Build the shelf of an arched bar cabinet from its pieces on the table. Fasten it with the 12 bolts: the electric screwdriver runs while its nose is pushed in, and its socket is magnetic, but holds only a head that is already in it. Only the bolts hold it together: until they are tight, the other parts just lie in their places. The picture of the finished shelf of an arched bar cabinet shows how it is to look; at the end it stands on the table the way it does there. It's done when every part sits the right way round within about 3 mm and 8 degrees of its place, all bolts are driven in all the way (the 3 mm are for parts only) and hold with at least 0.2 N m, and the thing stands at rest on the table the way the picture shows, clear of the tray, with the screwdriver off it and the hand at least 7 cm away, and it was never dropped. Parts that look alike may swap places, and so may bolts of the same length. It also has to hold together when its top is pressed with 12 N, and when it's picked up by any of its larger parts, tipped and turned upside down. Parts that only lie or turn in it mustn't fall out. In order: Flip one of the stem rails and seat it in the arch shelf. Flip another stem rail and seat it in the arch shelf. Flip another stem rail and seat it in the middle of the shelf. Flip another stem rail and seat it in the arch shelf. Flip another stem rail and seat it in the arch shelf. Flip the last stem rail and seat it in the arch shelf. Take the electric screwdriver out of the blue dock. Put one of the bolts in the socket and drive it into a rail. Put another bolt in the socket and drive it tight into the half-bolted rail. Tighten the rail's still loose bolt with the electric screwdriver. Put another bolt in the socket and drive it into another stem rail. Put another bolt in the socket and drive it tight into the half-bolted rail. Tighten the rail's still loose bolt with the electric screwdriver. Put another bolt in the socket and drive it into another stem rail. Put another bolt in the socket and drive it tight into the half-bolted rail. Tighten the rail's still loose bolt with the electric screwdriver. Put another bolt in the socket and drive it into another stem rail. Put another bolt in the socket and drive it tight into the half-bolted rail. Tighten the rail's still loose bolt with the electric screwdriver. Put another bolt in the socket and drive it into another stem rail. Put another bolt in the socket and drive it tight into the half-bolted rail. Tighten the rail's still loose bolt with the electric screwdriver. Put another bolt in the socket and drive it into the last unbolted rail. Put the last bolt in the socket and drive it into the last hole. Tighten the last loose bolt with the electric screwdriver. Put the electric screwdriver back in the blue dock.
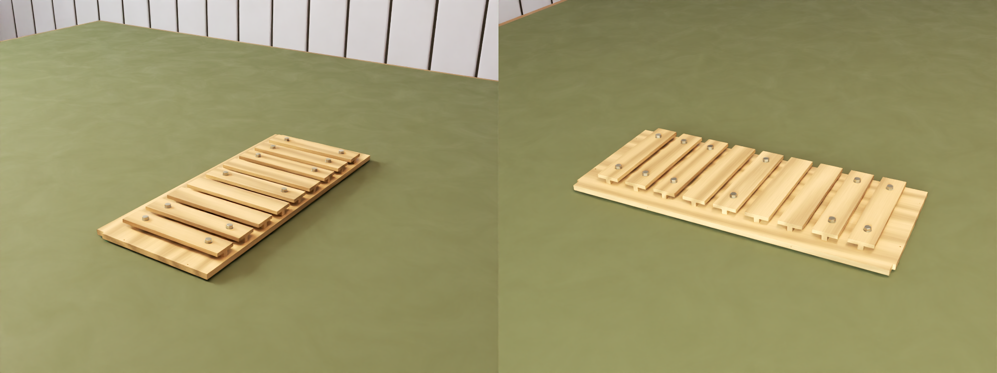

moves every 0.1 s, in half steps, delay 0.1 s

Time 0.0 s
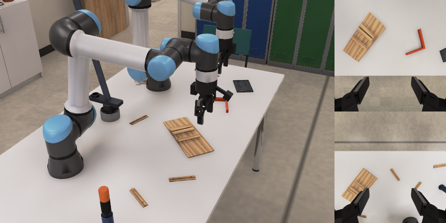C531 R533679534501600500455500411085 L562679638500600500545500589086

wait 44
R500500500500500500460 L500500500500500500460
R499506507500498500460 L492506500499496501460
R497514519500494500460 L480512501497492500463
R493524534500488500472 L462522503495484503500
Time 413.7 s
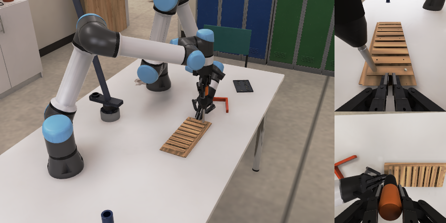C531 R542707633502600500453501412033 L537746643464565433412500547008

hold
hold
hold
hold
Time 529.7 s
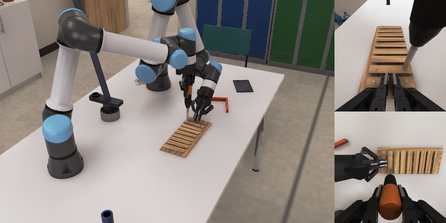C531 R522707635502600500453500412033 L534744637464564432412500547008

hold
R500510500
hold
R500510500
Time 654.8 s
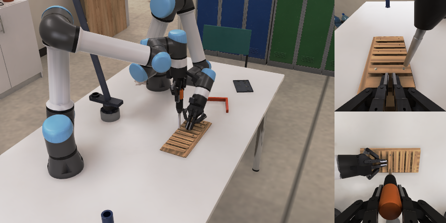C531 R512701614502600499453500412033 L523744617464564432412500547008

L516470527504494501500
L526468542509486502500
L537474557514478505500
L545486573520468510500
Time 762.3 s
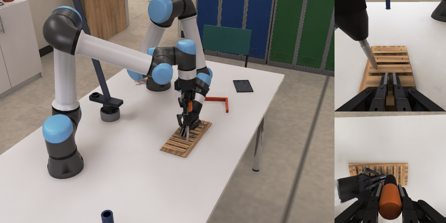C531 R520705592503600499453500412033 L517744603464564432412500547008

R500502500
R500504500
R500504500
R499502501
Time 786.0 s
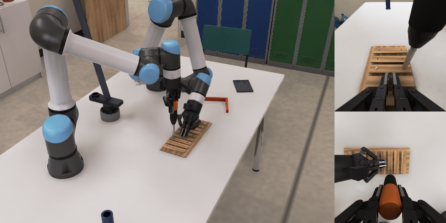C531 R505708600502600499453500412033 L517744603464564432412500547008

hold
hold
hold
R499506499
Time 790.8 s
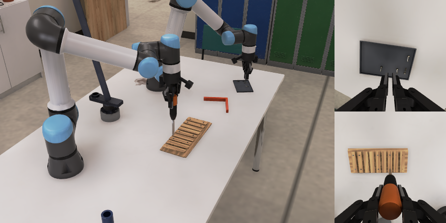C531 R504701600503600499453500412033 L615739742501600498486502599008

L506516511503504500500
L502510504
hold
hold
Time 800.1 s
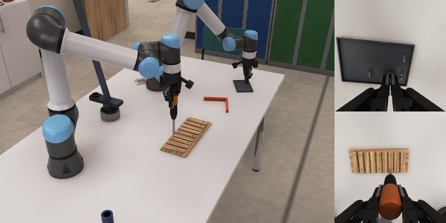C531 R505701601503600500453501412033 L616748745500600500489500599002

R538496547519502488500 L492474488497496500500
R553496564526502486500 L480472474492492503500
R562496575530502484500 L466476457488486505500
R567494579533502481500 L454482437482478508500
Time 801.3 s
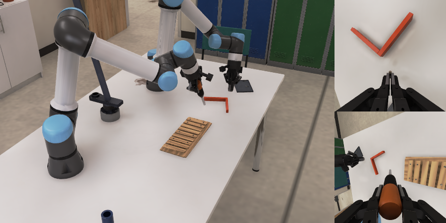C531 R535700635528584546461554425033 L585741706487592464443523579002

L432502415480474525500
L433502416480476528500
L433498416480478528500
L432498415482480529500
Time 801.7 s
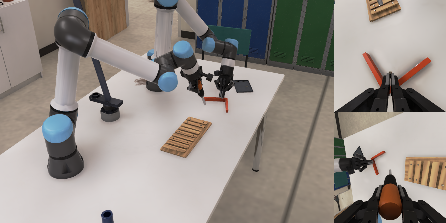C531 R535700635528584546461554425033 L570742688479583448425520564002

L432500415483480531500
L436500416485484532500
L443496422487488529500
L452492433490490526500
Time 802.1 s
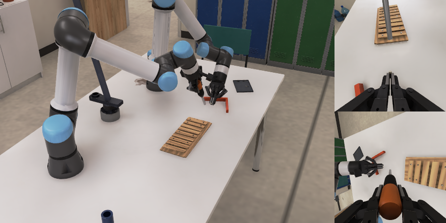C531 R535700635528584546461554425033 L555742670469572437415508552002

L463486451494492519500
L476484467495496512500
L486486482
L494492492
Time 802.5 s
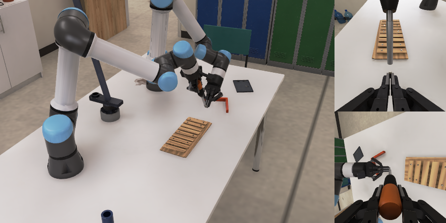C531 R535700635528584546461554425033 L548739661464565433412500547002

hold
hold
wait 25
L500498497
L500494494
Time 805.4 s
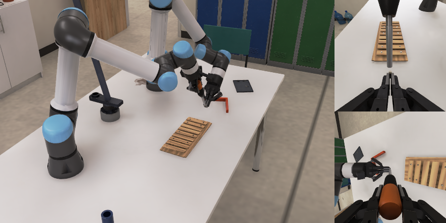C531 R535700635528584546461554425033 L548738660464565433412500547002

L500492494
L500488494
L498488493
L497490495
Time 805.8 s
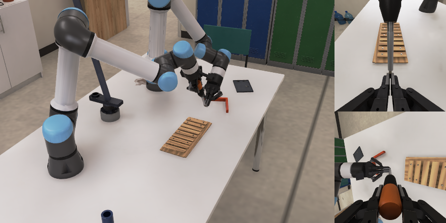C531 R535700635528584546461554425033 L548736659464565433412500547002

L497492495
L497490495
L498490496
L498492496
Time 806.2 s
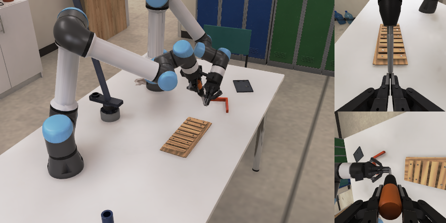C531 R535699635528584546461554425033 L547735658464565434412500547002

hold
hold
L500500500
L500504503
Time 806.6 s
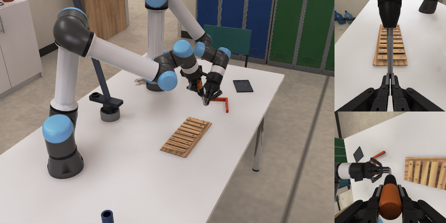C531 R535699635528584546461554425033 L547734658464565434412500548002

L501504501
L501504501
hold
hold
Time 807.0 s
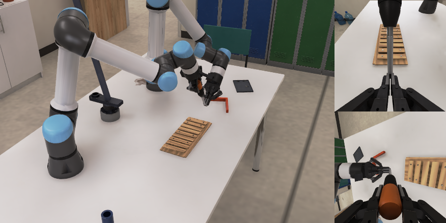C531 R535700635528584546461554425033 L547735658464565433412500548002

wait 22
L499502499500500500514
L499502499500500500508
L500500500
hold
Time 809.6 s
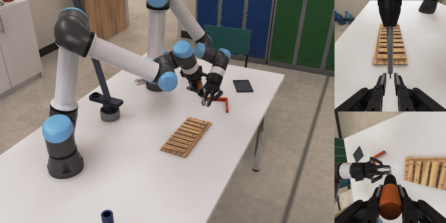C531 R535700635528584546461554425033 L547735658464565433412500548013

hold
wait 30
R499496499 L500500503
R497492497 L502498504
R495488493 L503496505
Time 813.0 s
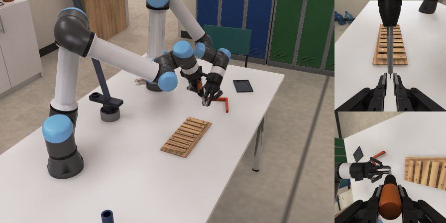C531 R535699635528584546461554425033 L547735658464565433412500548014

R492488488499500501500 L503494505
R482486473495500503500 L498496496501502499500
R471484458488502505500 L490498481504502498495
R456486442481502507500 L479500460506502500500
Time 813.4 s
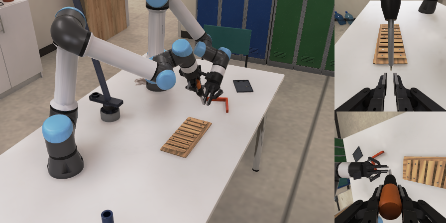C531 R532697632527585545460552424033 L547734659464565434412500548014

R445490429475502513500 L469504445507504498500
R438490420471502514500 L462506431505504497500
R435492417468502517500 L459508426504502496500
R433492416468500517500 L459508423503502497500
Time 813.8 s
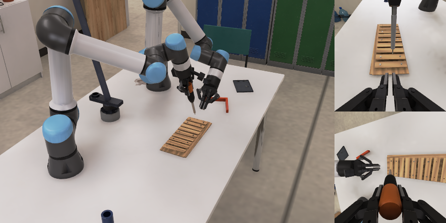C531 R521695618521593529455536418033 L541735648462569438414498550008

R435494417468498517500 L459508420503500497500
R439500424471498517500 L457508422500500497500
R448510435475498516500 L456508423
R461518454482498511500 L458506424496498499500
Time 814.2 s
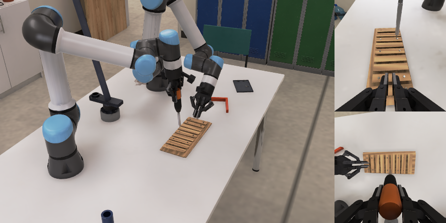C531 R507695600509599508453511413033 L532737631463571440414499552008

R476520473489500506500 L456506426494496500500
R489518488493500505500 L455508425493494502500
R498514496 L456510423493494502500
L459510426492496503500
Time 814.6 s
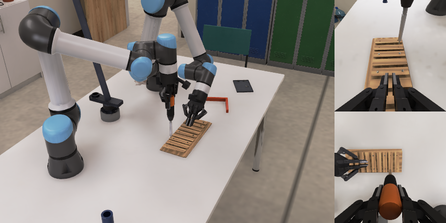C531 R501699593503600499453500412033 L522739614464570438413500550008

L462512431492496503500
L470514446493496505500
L479516460493496505500
L492518476
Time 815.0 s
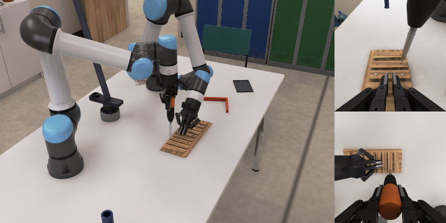C531 R501700593503600499453500412033 L514741600464567435412500548008

L497518489
L498516496
L500514500
L500514500
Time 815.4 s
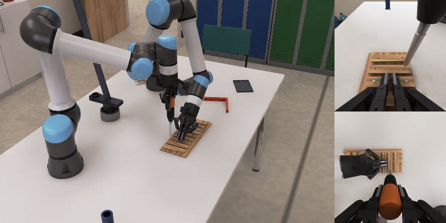C531 R501700593503600499453500412033 L513744596464565433412500547008

hold
L500514500
hold
hold
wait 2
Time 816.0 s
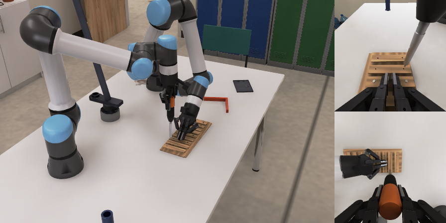C531 R501700593503600499453500412033 L513744596464564432412500547008

hold
hold
hold
hold
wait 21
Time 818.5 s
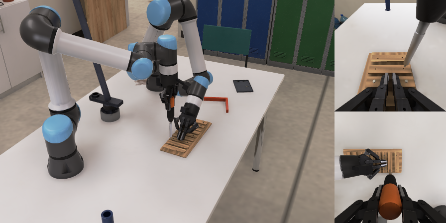C531 R501700593503600499453500412033 L513744596464564432412500547008

hold
hold
hold
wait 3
R500500500
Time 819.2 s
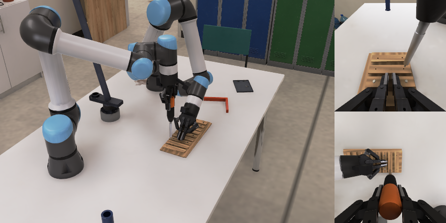C531 R501700593503600499453500412033 L513744596464564432412500547008

hold
R500502500
R500506500
R499508499
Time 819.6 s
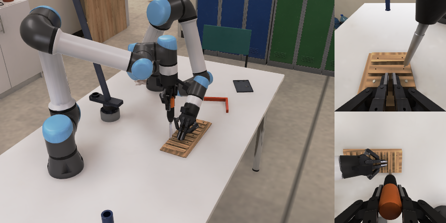C531 R501700593503600499453500412033 L513744596464564432412500547008

R499508499
R500508500
R500506500
R500504500
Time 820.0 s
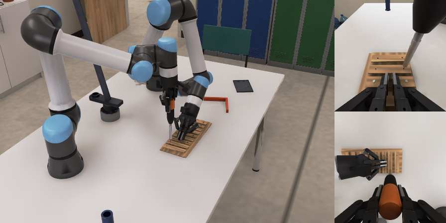C531 R501703593502600499453500412033 L513744596464564432412500547008

R500504500
R500504500
R500504500
hold
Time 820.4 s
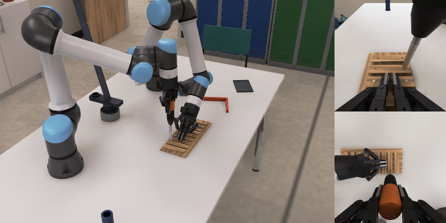C531 R501704593503600499453500412033 L513744596464564432412500547008

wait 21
R500500500
hold
R500500500
R499500499
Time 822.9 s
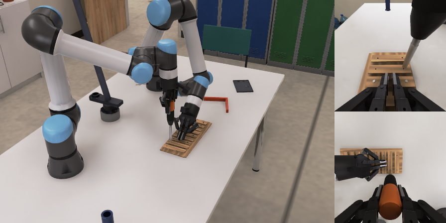C531 R501704593503600499453500412033 L513744596464564432412500547008

R497500500
R499500501
R500502500
R500502500
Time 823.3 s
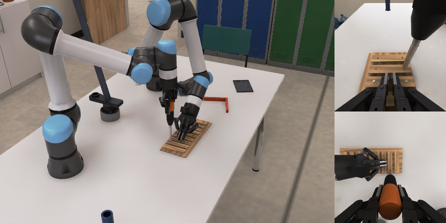C531 R501705593503600499453500412033 L513744596464564432412500547008

R500502500
R499502501
R497502503
R496502502
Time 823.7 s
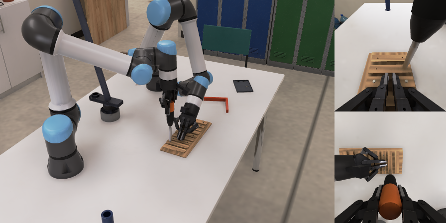C531 R501705593503600499453500412033 L513744596464564432412500547008

R497502497
R498502496
R501502496
R504502498
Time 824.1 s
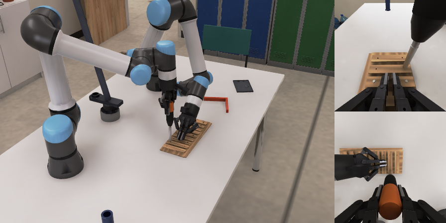C531 R500705593504600499453501412033 L513744596464564432412500547008

R506502500
R506504503
R502504504
hold
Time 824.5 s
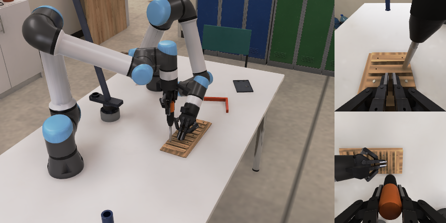C531 R501706593502600499453500412033 L513744596464564432412500547008

R497502503
R496502502
hold
R497504497
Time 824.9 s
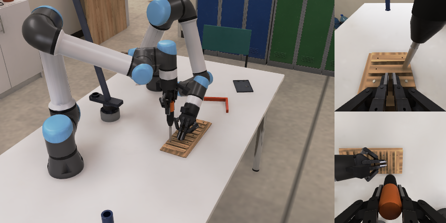C531 R501705594503600498453500412033 L513744596464564432412500547008

R500504497
R500502497
R500502500
R501502501
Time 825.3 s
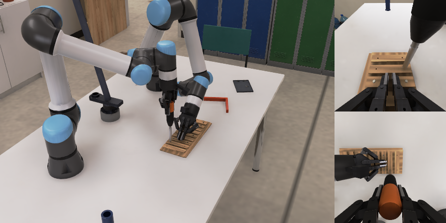C531 R501706593503600499453501412033 L513744596464564432412500547008

R501504501
hold
R500506500
hold
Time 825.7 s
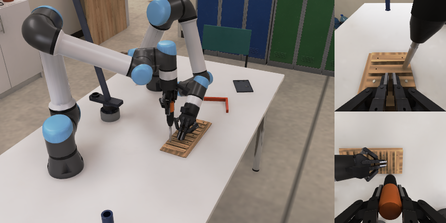C531 R501706593503600499453500412033 L513744596464564432412500547008

R500506500
hold
R500508500
hold
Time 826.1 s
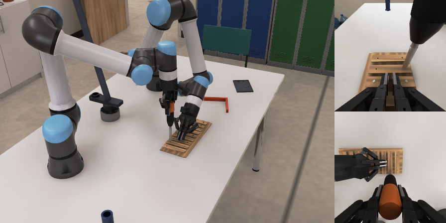C531 R501706593503600499453500412033 L513744596464564432412500547008

hold
R500506500
hold
hold
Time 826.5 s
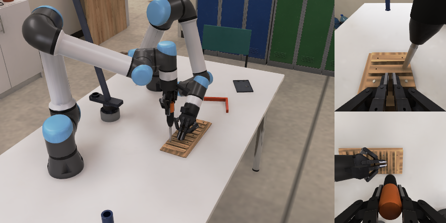C531 R501706593503600499453500412033 L513744596464564432412500547008

hold
hold
hold
hold
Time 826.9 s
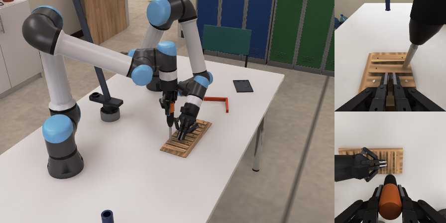C531 R501706593503600499453500412033 L513744596464564432412500547008

hold
hold
hold
hold
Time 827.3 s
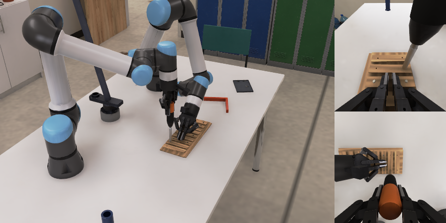C531 R501706593503600499453500412033 L513744596464564432412500547008

hold
hold
hold
hold
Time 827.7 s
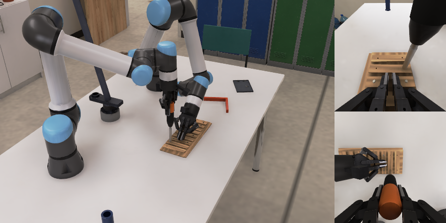C531 R501706593503600499453500412033 L513744596464564432412500547008

hold
hold
hold
hold
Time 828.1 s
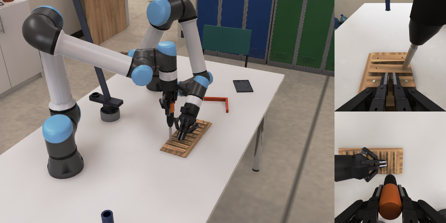C531 R501706593503600499453500412033 L513744596464564432412500547008

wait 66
R499500501
R499496501
R501488501
R503480500
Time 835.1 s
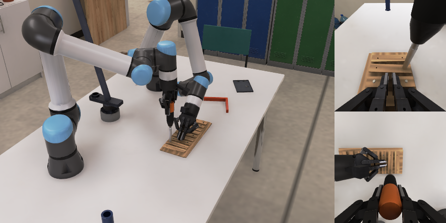C531 R501706593503600498453500412033 L513744596464564432412500547008

R501472499
R500474500
R500484500
R500494500 L500512500
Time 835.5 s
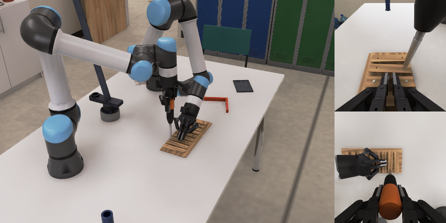C531 R501702593503600499453500412033 L513744596464564432412500547008

L501504501
L505494507
L511482521503496500500
L522470536504492501500
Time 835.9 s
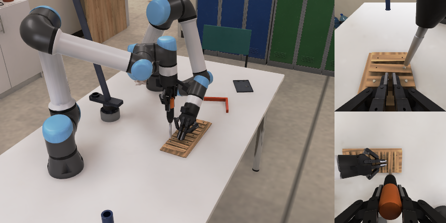C531 R501701593503600499453500412033 L513744597464565433412500547008

L533472553509486502500
L541480569511480502500
L550488579516474503500
L557494586517468505500
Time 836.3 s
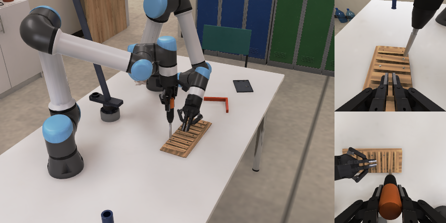C531 R501701593503600499453500412033 L520738608470567432407496537008

L560498589519464506500
L560500589519462506500
L560498592520462507500
L559498590520462507500
